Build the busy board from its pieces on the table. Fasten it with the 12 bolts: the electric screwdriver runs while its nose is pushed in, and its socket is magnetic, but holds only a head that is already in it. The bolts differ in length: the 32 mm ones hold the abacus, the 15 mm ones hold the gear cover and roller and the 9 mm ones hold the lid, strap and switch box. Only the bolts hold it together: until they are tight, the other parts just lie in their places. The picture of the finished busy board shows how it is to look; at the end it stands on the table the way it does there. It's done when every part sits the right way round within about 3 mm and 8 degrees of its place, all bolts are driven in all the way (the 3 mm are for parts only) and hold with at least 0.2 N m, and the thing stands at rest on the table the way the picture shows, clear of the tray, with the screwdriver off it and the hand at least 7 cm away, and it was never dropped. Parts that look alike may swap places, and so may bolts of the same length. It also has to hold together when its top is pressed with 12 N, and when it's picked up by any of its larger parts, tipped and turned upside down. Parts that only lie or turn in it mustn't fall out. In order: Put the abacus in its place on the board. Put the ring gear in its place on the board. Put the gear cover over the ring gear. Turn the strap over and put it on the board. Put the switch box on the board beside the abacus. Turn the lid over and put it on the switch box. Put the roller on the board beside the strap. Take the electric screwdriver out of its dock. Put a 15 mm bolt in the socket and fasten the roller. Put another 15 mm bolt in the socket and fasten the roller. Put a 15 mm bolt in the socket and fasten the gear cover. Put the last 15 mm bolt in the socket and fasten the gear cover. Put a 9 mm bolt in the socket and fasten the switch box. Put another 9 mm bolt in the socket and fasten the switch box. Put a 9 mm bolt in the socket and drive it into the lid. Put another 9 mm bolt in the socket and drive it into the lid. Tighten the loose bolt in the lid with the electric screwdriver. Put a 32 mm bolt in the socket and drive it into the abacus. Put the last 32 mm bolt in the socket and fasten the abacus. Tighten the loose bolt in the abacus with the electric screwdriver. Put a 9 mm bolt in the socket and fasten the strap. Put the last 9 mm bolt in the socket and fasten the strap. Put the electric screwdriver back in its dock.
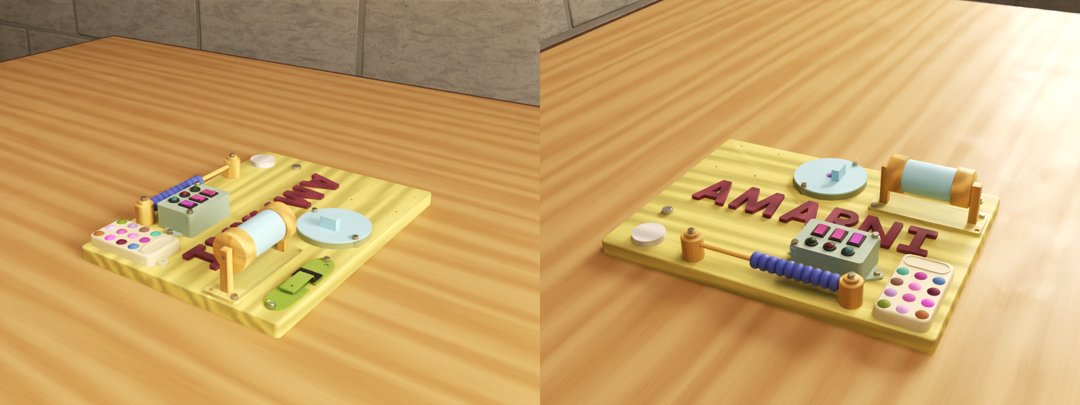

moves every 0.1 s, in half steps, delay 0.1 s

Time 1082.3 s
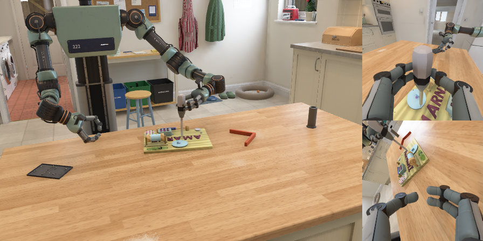C520 R407632569577557527480563425014t500484630i512515631m488515631e336596630 L497611593426524437435502576027t500522644i512477646m488477646e492579689

L498500501
hold
L495500503
L495500503
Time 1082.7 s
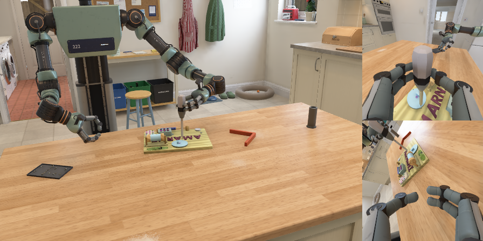C520 R407632569577557527480563425014t500484630i512515631m488515631e336596630 L497612592426524437435502576027t500522644i512477646m488477646e491579688

L498500501
L498500501
L498500501
L498500501
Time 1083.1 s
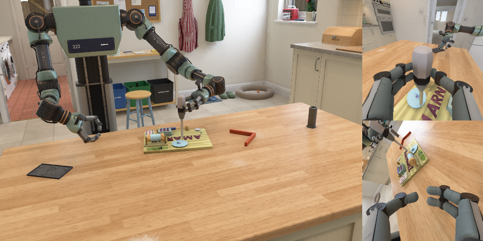C520 R407632569577557527480563425014t500484630i512515631m488515631e336596630 L497613593426524437435502576027t500522644i512477646m488477646e491579688

L498498501
L497498503
hold
hold
L498498501
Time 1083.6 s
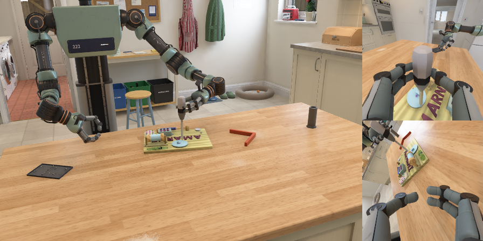C520 R407632569577557527480563425014t500484630i512515631m488515631e336596630 L497614593426524437435502576027t500522644i512477646m488477646e491579688

L498500501
L496500501
hold
L496496501
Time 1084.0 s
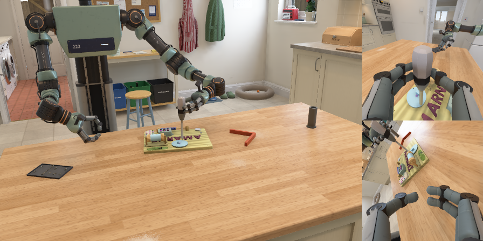C520 R407632569577557527480563425014t500484630i512515631m488515631e336596630 L497614593426524437435502576027t500522644i512477646m488477646e491579688

L496496501
L496498501
L497500503
L497500503
L498502501
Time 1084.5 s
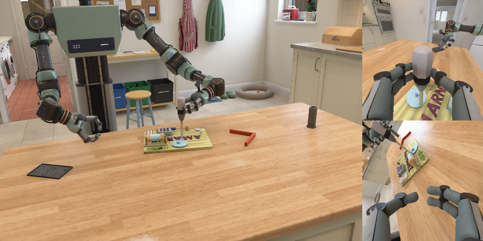C520 R407632569577557527480563425014t500484630i512515631m488515631e336596630 L497615592426524437435502576027t500522644i512477646m488477646e491580687

L498504501
L498502501
L498496501
hold
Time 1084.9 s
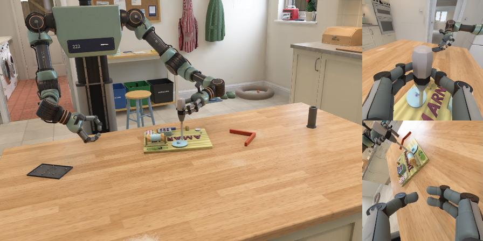C520 R407632569577557527480562425014t500484630i512515631m488515631e336595630 L497616592426523437435502576027t500522644i512477646m488477646e490580687

hold
hold
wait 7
L498500501
L498504501
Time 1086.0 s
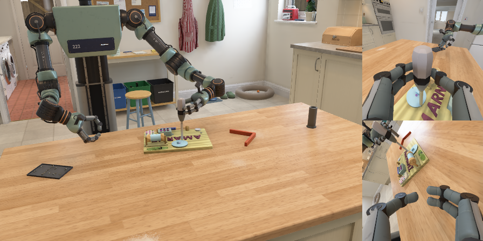C520 R407632569577557527480563425014t500484630i512515631m488515631e336595630 L497616592426524437435502576027t500522644i512477646m488477646e490580687

L498508501
L498508501
hold
hold
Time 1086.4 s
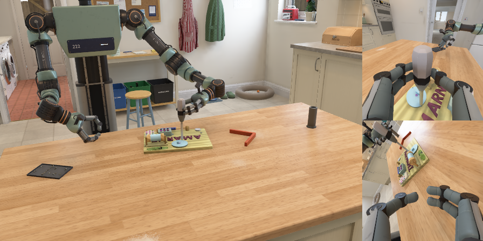C520 R407632570577557527480563425014t500484630i512515631m488515631e336595630 L497616592426523437435502576027t500522644i512477646m488477646e490580686

hold
hold
hold
L497506503
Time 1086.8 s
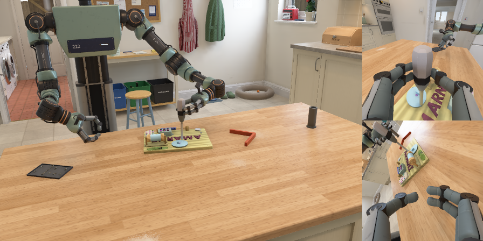C520 R407632569577557527480563425014t500484630i512515631m488515631e336595630 L497616592426523437435502576027t500522644i512477646m488477646e490580686

hold
hold
L498504501
hold
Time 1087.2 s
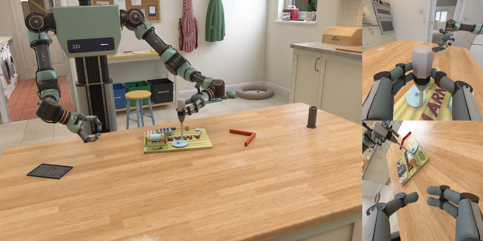C520 R407632569577557527480562424014t500484630i512515631m488515631e336595630 L497617592426523437435502576027t500522644i512477646m488477646e490580686

hold
hold
hold
hold
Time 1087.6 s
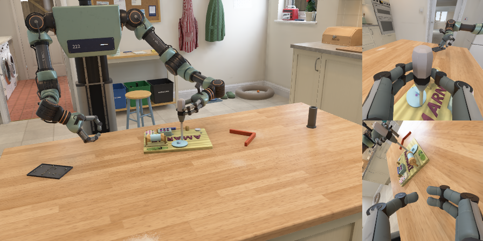C520 R407632569577557527480562425014t500484630i512515631m488515631e336595630 L497617592426523437435502576027t500522644i512477646m488477646e490580686

hold
L498506501
hold
hold
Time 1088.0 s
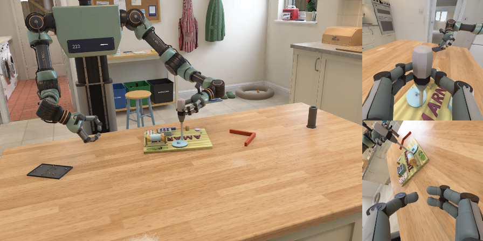C520 R407632569577557527480562424014t500484630i512515631m488515631e336595630 L497617592426523437435502576027t500522644i512477646m488477646e490580686

hold
hold
hold
hold
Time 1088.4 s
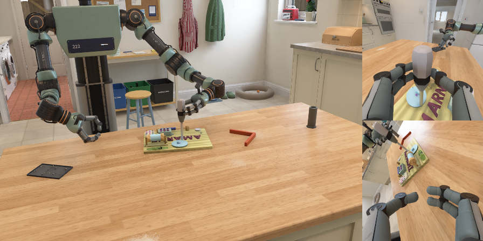C520 R407632569577557527480562425014t500484630i512515631m488515631e336595630 L497617592426523437435502576027t500522644i512477646m488477646e490580686

hold
hold
hold
hold
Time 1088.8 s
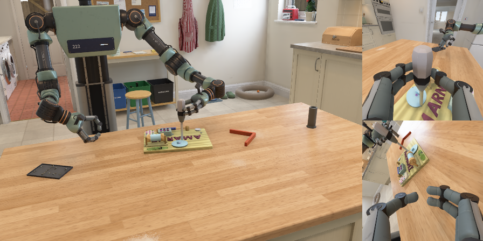C520 R407632569577557527480563425014t500484630i512515631m488515631e336595630 L497617592426523437435502576027t500522644i512477646m488477646e490580686

hold
hold
hold
hold
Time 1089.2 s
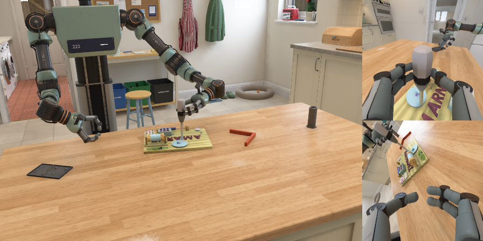C520 R407632569577557527480562425014t500484630i512515631m488515631e336595630 L497617592426523437435502576027t500522644i512477646m488477646e490580686

hold
hold
hold
hold
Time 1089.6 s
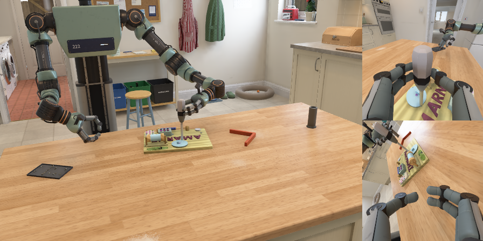C520 R407632569577557527480562425014t500484630i512515631m488515631e336595630 L497617592426523437435502576027t500522644i512477646m488477646e490580686

hold
hold
hold
hold
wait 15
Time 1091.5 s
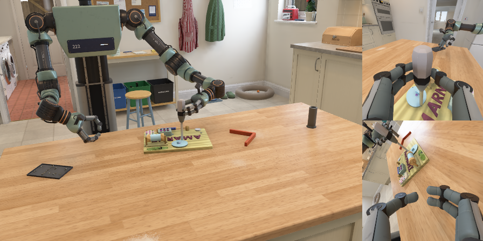C520 R407632569577557527480562425014t500484630i512515631m488515631e336595630 L497617592426523437435502576027t500522644i512477646m488477646e490580686

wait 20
L497504503
L497506503
hold
L498506501
